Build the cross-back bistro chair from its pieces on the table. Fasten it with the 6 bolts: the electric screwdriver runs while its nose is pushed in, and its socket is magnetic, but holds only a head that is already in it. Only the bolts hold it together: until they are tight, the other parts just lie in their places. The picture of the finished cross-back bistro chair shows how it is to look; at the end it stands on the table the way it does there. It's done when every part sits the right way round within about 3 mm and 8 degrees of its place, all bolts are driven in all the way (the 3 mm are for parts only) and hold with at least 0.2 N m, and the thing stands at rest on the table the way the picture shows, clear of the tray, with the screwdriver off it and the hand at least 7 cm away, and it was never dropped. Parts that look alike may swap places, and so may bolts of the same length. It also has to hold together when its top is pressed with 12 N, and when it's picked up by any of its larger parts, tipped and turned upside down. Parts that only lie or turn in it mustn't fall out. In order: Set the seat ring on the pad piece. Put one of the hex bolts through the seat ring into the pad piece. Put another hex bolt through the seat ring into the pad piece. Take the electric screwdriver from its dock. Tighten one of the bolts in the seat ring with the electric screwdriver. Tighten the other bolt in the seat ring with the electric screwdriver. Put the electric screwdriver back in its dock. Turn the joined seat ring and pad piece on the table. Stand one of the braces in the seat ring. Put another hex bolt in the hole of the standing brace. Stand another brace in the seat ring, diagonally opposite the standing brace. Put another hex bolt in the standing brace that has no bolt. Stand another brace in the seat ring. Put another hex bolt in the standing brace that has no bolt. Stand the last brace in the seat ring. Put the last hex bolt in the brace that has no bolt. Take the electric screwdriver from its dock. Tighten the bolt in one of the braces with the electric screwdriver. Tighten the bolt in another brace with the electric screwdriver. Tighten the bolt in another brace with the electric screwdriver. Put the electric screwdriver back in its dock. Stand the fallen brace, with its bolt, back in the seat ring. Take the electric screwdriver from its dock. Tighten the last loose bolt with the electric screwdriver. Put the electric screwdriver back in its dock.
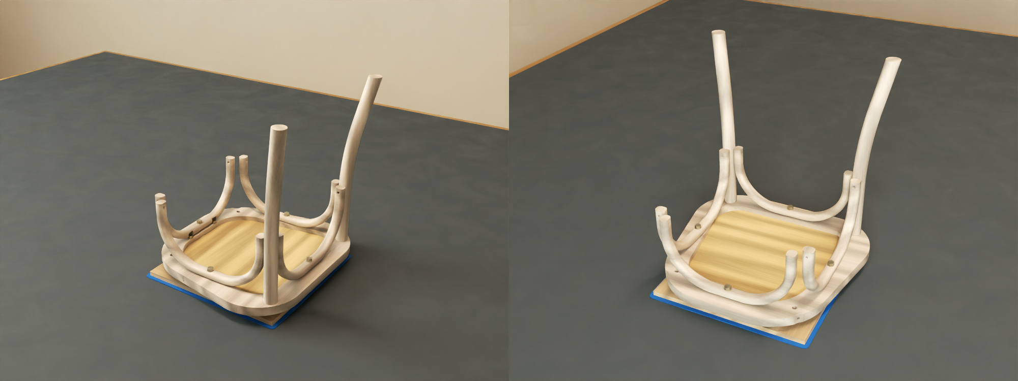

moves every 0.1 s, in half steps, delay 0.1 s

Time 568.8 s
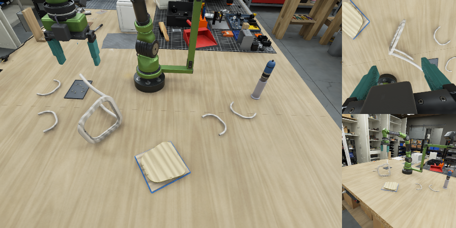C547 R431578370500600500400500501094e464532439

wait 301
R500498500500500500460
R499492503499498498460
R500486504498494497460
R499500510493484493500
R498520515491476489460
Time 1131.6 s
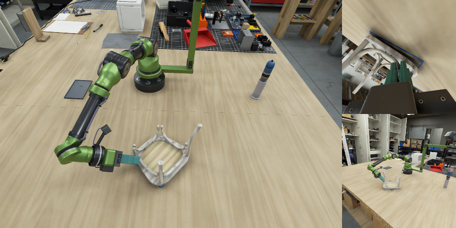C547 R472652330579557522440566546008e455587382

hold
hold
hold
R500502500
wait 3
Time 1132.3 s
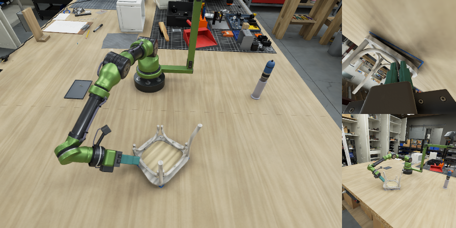C547 R472652330579557521440566546008e454587382

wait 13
R502500499499500498515
R502500499499500498512
hold
hold
hold
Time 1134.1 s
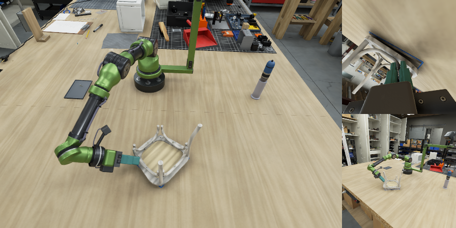C547 R472652330580557521441566546013e454587382

hold
hold
R496500498
R495500496
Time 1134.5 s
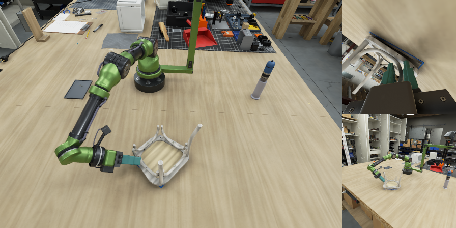C547 R472652329580557521441566546020e454587382

R494500494
R493500493
R492500491
R492500491
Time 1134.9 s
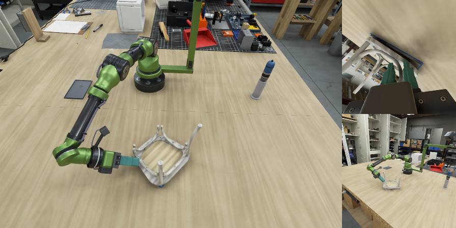C547 R471652328580557521441566546020e453589382

R496500493
hold
hold
hold
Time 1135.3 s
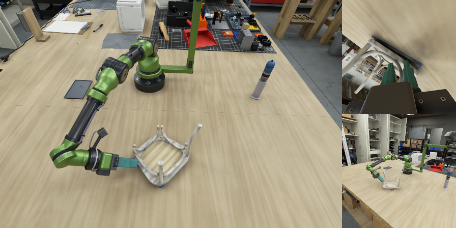C547 R470652327580557521441566546020e452592382

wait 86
R497498499
R488494491
R474486485500500500506
R457466487501502502500
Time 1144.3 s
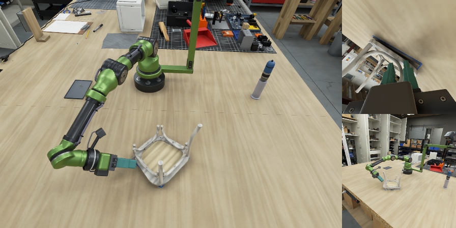C547 R468651326580557521441566546020e451593381

R443450495501504502500
R443460519504508502500
R448478542505512504500
R450488557508514505500
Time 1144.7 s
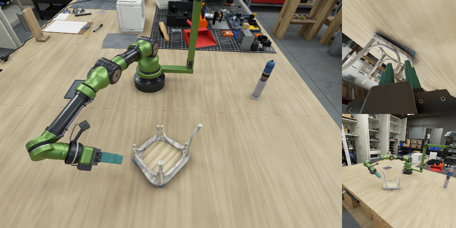C547 R456643327579558519442564550026e445594383

R449496574511518507500e505416527
R449500585512522509500
R447502589512526509500
R443504590514526508500
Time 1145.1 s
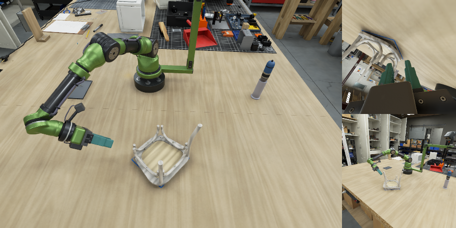C547 R445642344579561511447557563026e445575390

R443502590516526507500
R443500587516528507500
R442502588516526507500e490472525
R440504589518526506500
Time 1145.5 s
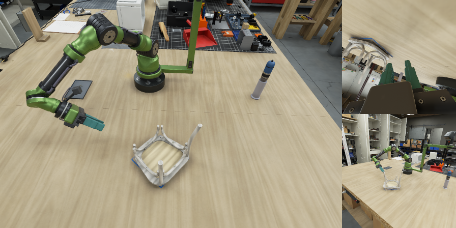C547 R433643363577564501460547579026e444564397

R443504587517526504500
R444504589517526504500
R444504589517526504500
R443502587515526502500
